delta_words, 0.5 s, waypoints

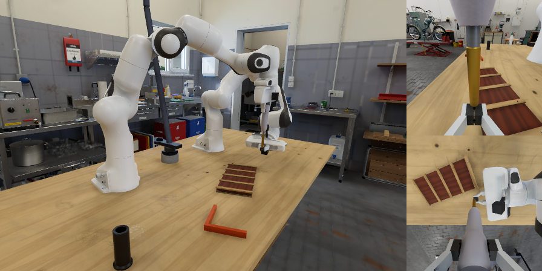R 302 137 1136, 0 100 0, 58 0 81, 35. L 307 339 1146, -44 14 -89, -90 0 44, 1. Camera 464, 1 23 97, 100 -2 0

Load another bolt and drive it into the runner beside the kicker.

R up 1 tipaway 0 close 10 L down 1 tipaway 0 open 13
